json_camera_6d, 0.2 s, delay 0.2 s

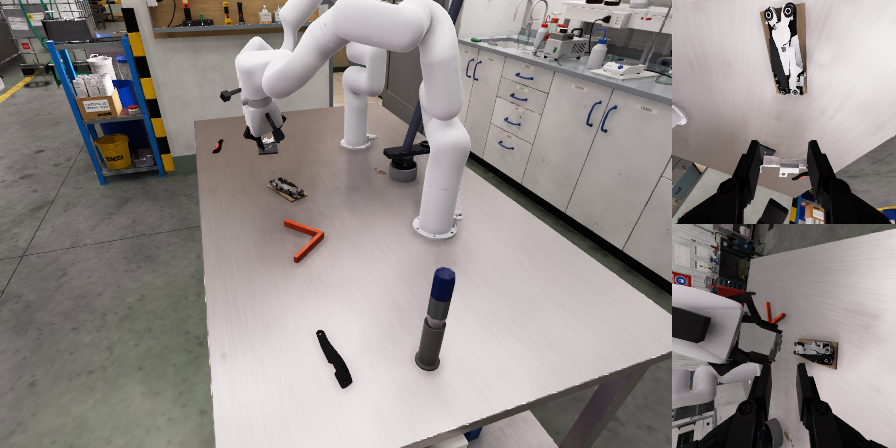R -267 -355 1293, 23 88 -42, -40 48 78, 26. L -215 -268 1220, 2 56 83, -82 48 -31, 47. Camera 645, 0 -83 -56
{"right": {"position": [-0.267, -0.355, 1.293], "rotation": [-0.886, 0.015, -0.463, -0.401, 0.479, 0.781], "gripper": 0.026}, "left": {"position": [-0.215, -0.268, 1.220], "rotation": [0.571, 0.671, -0.472, -0.820, 0.484, -0.305], "gripper": 0.047}}

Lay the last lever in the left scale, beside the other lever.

{"right": {"position": [-0.308, -0.377, 1.341], "rotation": [-0.397, -0.160, -0.904, -0.893, 0.296, 0.340], "gripper": 0.026}, "left": {"position": [-0.198, -0.255, 1.245], "rotation": [0.916, 0.283, -0.285, -0.401, 0.707, -0.582], "gripper": 0.036}}
